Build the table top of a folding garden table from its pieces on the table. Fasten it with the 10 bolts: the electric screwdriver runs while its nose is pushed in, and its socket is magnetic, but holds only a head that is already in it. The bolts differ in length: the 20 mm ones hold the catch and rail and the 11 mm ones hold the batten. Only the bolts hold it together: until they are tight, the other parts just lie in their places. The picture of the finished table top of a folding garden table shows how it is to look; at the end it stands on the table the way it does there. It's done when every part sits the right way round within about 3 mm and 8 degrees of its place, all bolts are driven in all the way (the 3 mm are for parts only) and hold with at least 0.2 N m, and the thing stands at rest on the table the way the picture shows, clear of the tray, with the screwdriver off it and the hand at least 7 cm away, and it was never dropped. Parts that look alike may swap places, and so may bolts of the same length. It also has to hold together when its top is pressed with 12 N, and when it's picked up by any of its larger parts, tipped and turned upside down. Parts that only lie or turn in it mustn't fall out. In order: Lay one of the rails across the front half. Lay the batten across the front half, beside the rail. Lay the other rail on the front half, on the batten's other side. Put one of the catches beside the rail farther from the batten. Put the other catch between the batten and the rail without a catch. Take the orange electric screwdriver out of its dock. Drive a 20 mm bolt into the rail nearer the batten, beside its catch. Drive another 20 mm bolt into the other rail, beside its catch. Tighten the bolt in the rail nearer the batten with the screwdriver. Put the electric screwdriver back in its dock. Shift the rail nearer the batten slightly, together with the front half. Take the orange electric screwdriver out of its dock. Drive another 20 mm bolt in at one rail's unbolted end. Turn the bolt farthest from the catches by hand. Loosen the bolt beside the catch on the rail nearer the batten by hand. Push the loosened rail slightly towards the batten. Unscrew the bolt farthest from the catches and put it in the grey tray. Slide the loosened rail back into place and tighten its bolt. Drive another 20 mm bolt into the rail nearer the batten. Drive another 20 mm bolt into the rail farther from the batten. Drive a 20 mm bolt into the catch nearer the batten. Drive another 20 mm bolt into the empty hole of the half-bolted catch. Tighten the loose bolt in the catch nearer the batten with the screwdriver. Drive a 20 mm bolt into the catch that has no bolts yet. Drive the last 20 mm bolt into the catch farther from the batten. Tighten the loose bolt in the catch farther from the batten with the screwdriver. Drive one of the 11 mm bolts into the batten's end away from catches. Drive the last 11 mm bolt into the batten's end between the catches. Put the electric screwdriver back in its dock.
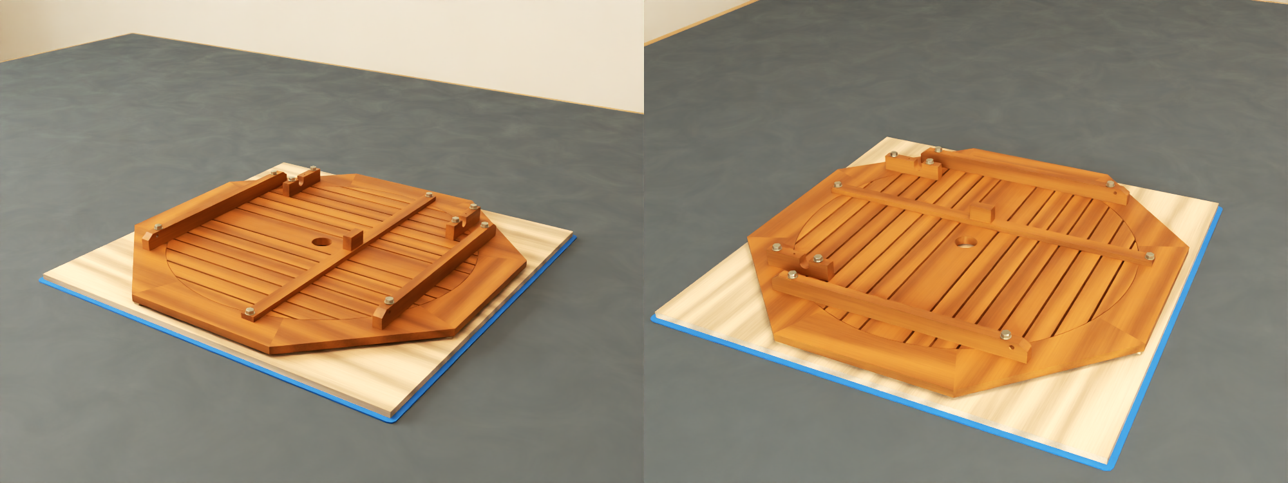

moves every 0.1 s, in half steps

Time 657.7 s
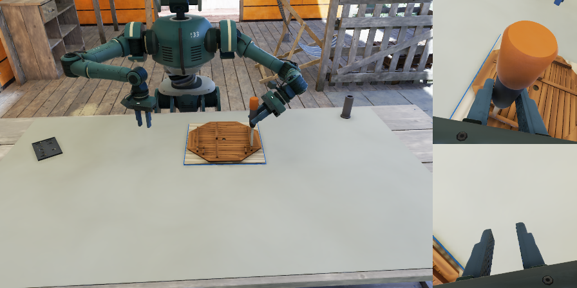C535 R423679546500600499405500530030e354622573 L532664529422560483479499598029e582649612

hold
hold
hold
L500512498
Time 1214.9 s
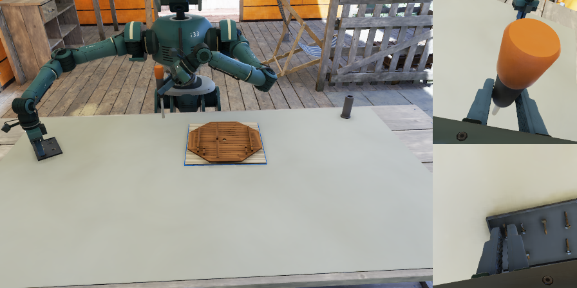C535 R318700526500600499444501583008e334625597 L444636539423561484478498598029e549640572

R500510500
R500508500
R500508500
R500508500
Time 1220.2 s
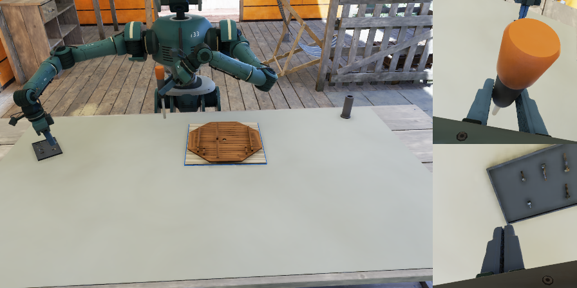C535 R334689530518598508453501588002e333623599 L445636539423562484479498598029e549639572

R597480523516516469500 L502498502500500500500
R597482521516516469500
R597482519516518467500 L500498500
R599482521514518467500
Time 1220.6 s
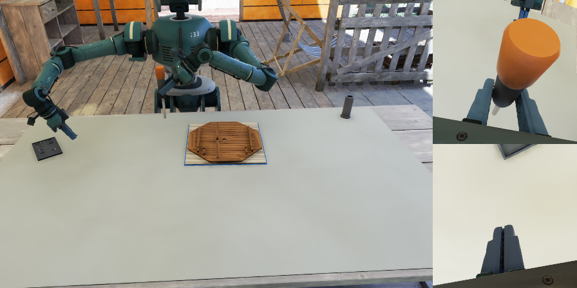C535 R356684535541590515464500593002e332624600 L445636540424563484479498598029e549639572

R601484521512516467500e493500512
R603486519510516466500
R601486515510518466500
R599486515508518466500
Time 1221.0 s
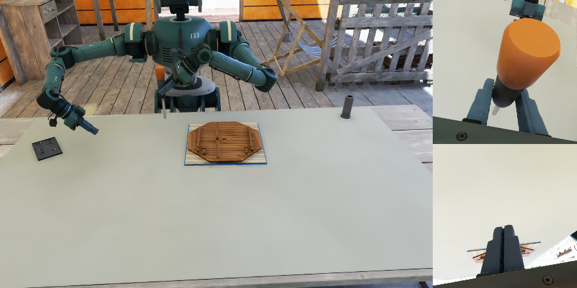C535 R378681539563576515476500597002e331625602 L445636540424563484479498598029e549640572

R599488515506516466500
R602488513506516466500
R600486513506518466500
R600486513504518466500
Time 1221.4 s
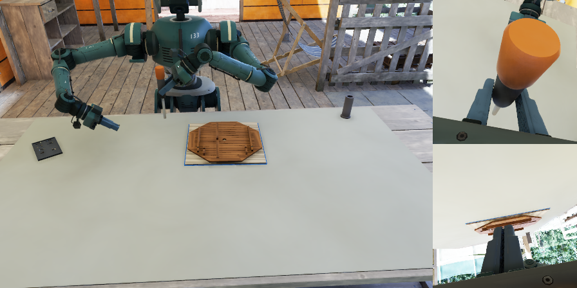C535 R400678542582557510488500599002e331627604 L445636540424563484479498598029e549640572

R600490513502518466500
R600492513502518466500
R598490511500518466500e508520494
R596490511498516468500
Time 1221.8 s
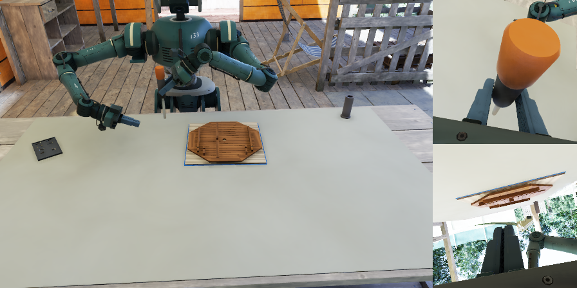C535 R422675545594535499501499600002e332632604 L445636540424563484479498598029e549640572

R594492508498516468500
R584494504497514472500
R572496499497512478500
R558498497499510486500
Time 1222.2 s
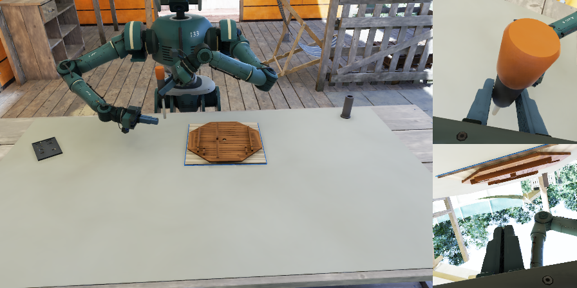C535 R441674546598515489511500599002e336641601 L445636540424563484479498598029e549639572

R546502496500506492500
R530504497
R518502497
R508500498498500500500
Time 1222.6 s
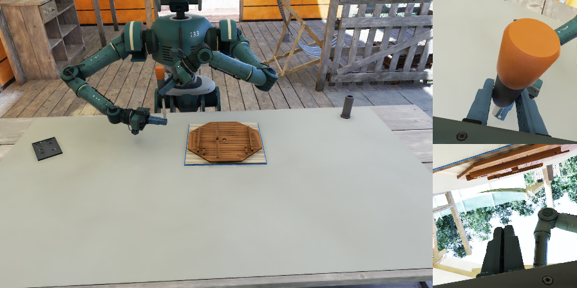C535 R448674545599511487513499599002e339645598 L445636540424563484479498598029e549639572

hold
R500500500
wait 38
R500500500500500500504
R498498496
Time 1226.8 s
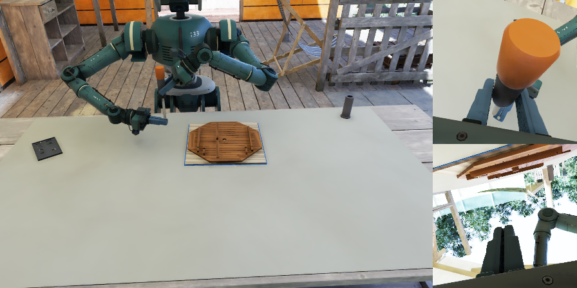C535 R448674545599511487513500599002e339645598 L445636540424563484479498598029e549639572

R499496488
R499494486
R497494486
R496496490
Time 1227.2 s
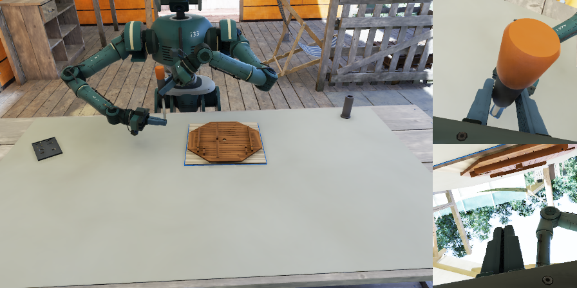C535 R448673542599511487513500599002e340645597 L445636540424563484479498598029e549639572

R498496496
R500494500
R500492500
R500492500
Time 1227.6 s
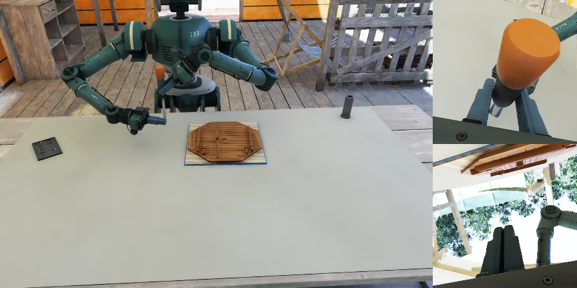C535 R448671542599511487513500599002e340644597 L445636540424563484479498598029e549639572

R500492500
R500490500
R502488500
R502490500
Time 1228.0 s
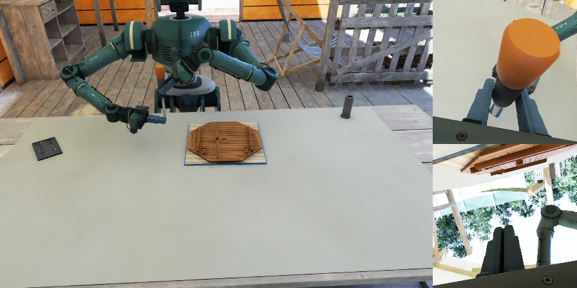C535 R448670542598511487513500599002e339643597 L445636540423562484479499598029e549639572

R502492500
R500492500
R500492502
R502492502
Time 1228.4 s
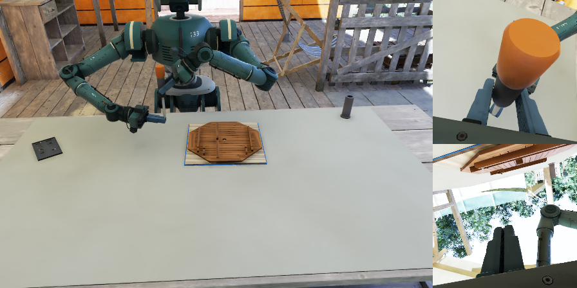C535 R448670542598512487513500599002e339643597 L445635540423562484479498598029e549639572

R502492500
hold
hold
R500496500
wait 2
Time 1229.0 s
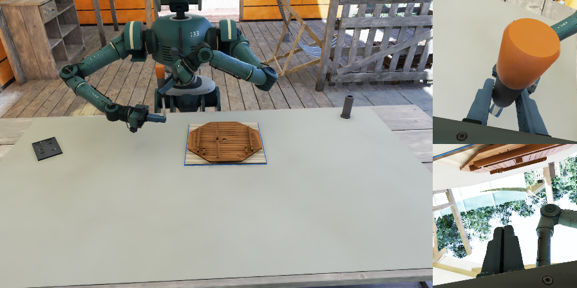C535 R448669542598511487513500599001e339643596 L445635540423562484479499598029e549639572

R500502500
R500504500
R500506502
R500506500
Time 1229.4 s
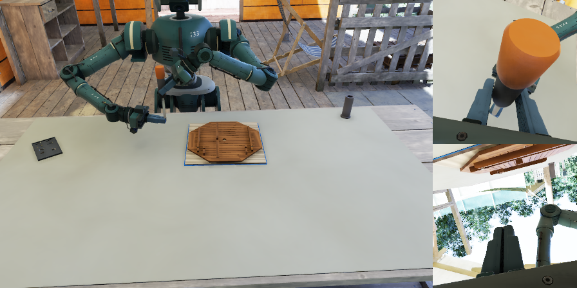C535 R448670542599511487513500599001e339644597 L445636540423562484479498598029e549639572

hold
R500500500
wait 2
Re516578541
hold
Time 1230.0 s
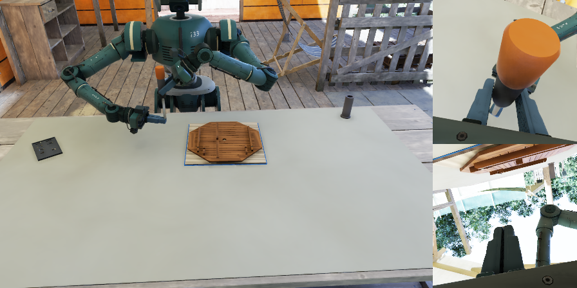C535 R448670542599511488512500599001e340648598 L445636540424563485479498598029e549639572

hold
hold
hold
hold
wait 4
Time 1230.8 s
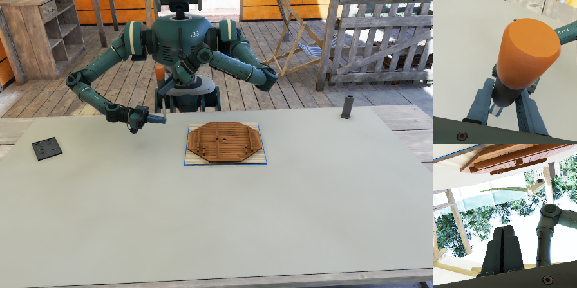C535 R448670542599511487513500599001e341654602 L445636540424563484479498598029e549639572

hold
R500502500500500500514
R500502500500500500511
hold
hold
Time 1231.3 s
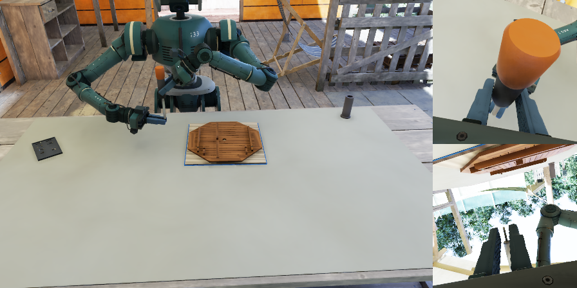C535 R448671542599511487513500599012e341654602 L445636540424563484479498598029e549639572

R498500502
R492498504
R480498503
R460498504500498504500
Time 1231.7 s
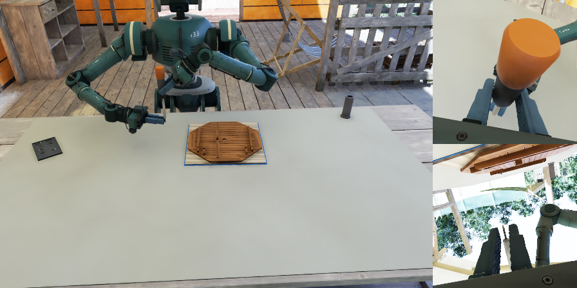C535 R446670542599511487513500599012e340653603 L445636540424563484479498598029e549639572

R442500507502494510500
R426502508501490520500
R414504508501486526500 L504500502
R405510510503484530500 L512502509500506500500
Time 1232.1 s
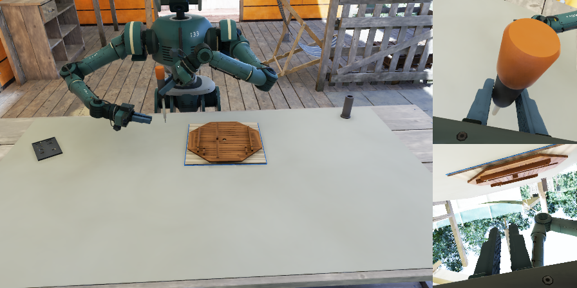C535 R430671544597524493507501600012e334643607 L445637540424563484479498598029e550639572

R401512509500482534500 L523508519500512500500
R397514509498482534500 L540514534500518500500
R398514507498482534500 L554518547500524500500
R398514507498480536500 L562518553500528500500
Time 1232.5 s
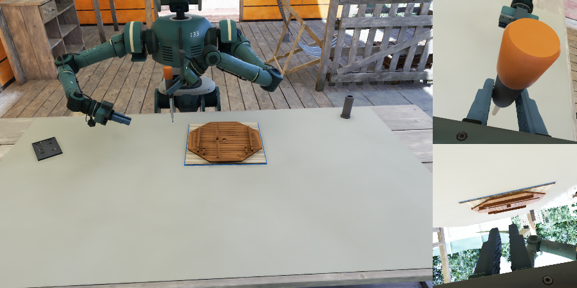C535 R408674546588547505494501600012e330635610 L453639547422563494492499600029e557642578

R398514507496480536500 L565520555500530500500
R398516507494482534500 L567522555500530500500
R398516507494482534500 L565528555500532500500
R397514509492482536500 L560538551500532500500
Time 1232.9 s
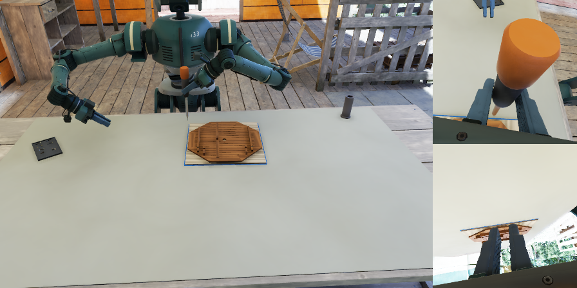C535 R385677547572568514480501598012e329630611 L467644558423562512514499599029e568646588

R398516507490482536500 L550544542500528500500
R398518505490482534500 L533546532500520500500
R398518503488480533500 L517542517500514500500
R396518505488480533500 L508528506
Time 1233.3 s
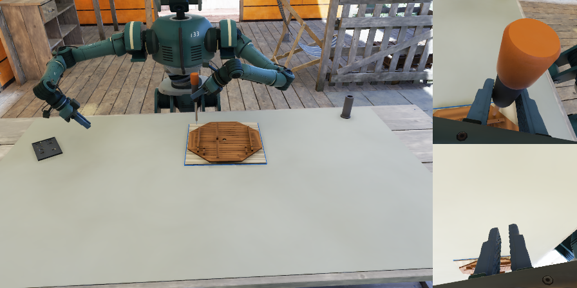C535 R362680549550585516467501594012e328627613 L475654565425562523530500595029e572650596

R394518505486482533500 L504514502
R394520503484482533500
R394522501484482533500
R396526499484482531500
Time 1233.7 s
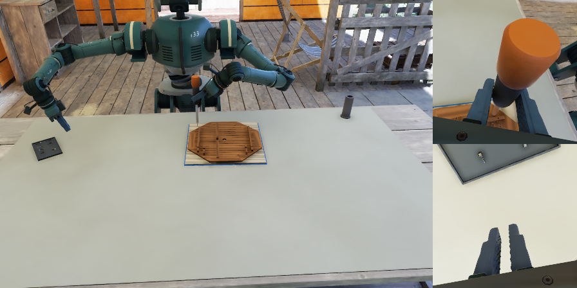C535 R338684549525596512454501589012e327625617 L475656566425562524530500595029e572650596

R402528499485482529500
R414534500483484527500
R430538499485486523500
R450540500489490518500
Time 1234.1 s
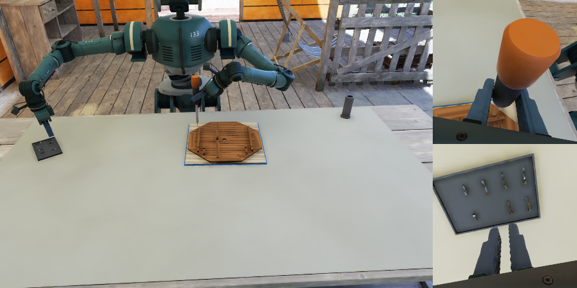C535 R319691549505600502443501582012e326623621 L475656566425562524530500595029e572650596

R470536499494494510500
R486526501496498506500
R498514500
L500500500
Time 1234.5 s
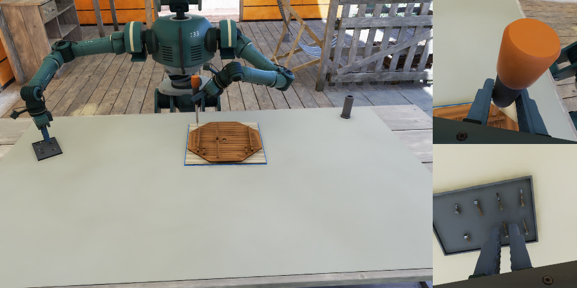C535 R315697549500600499441501580012e326623621 L475656566425562524530500595029e572650596

hold
hold
L500498500
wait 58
R500502502 L502500502
R500506502500498498500 L504502506
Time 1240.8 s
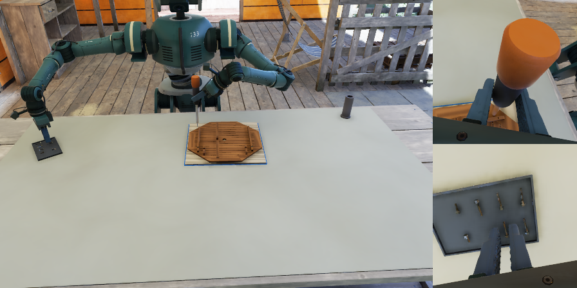C535 R315698549500600499441501580012e326623621 L475656566425562524530500595029e573650596

R500508500 L504504508
R500510500502498500500 L504504508
R500510500502498500500 L506504508
R500510500 L506504508
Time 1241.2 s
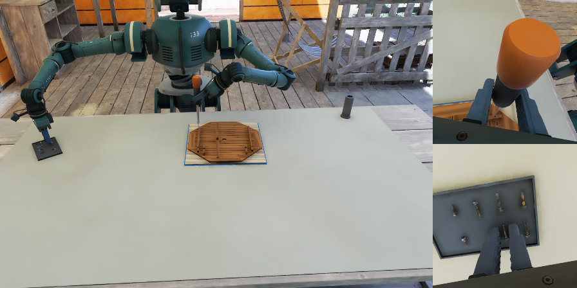C535 R315700549501600500439501580012e326624620 L476657568425562524530500595029e574650598

R500510500 L504504508
R500508500
R500508500 L502502502
R500508500
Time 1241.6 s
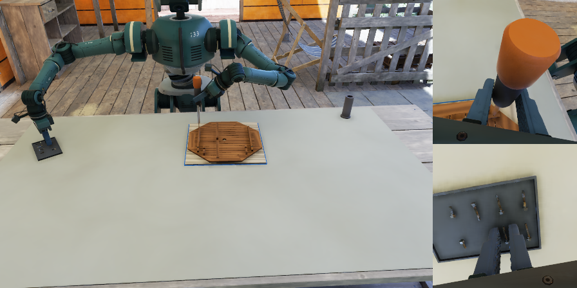C535 R315702549501600500439501580012e326625620 L477658569425562524530500595029e575650600

R500508502
R500508502
R500500500
hold
hold
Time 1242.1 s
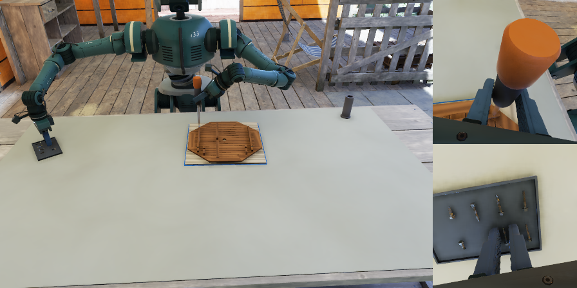C535 R315702549500600500439501580012e326625620 L477658569425562524530500595029e575650600

hold
hold
R500500500500500500488
hold
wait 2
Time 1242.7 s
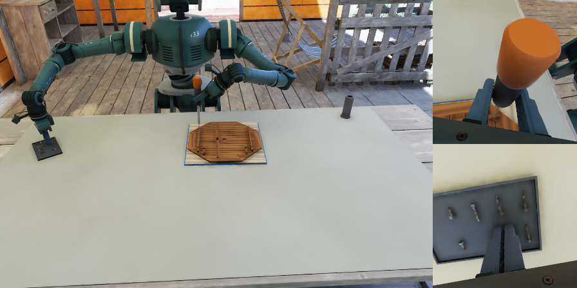C535 R315702549500600500440501580002e326625620 L477658569425562524530500595029e575650600

hold
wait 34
L500500500
L500502500
L500504500
